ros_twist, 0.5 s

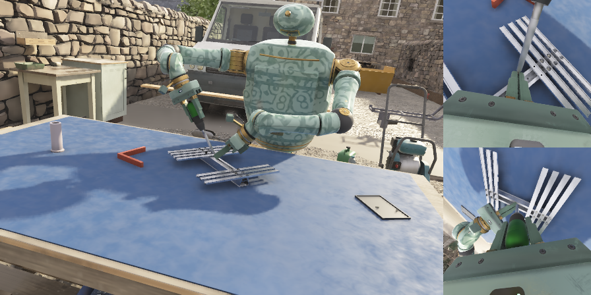R 526 -237 188, -3 51 -86, -19 -84 -50, 34. L 520 -144 57, 4 -70 -71, -100 -6 0, 2. Base. Camera 1591 231 457, -90 -31 -31, -35 93 9

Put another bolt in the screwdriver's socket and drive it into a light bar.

right_twist: {linear: {x: 0.002, y: -0.001, z: -0.001}, angular: {x: 0.01, y: -0.10, z: 0.16}}
right_gripper: {position: 0.024}
left_twist: {linear: {x: 0.000, y: 0.000, z: 0.000}, angular: {x: 0.00, y: 0.00, z: 0.00}}
left_gripper: {position: 0.000}
cmd_vel: {linear: {x: 0.000, y: 0.000}, angular: {z: 0.000}}
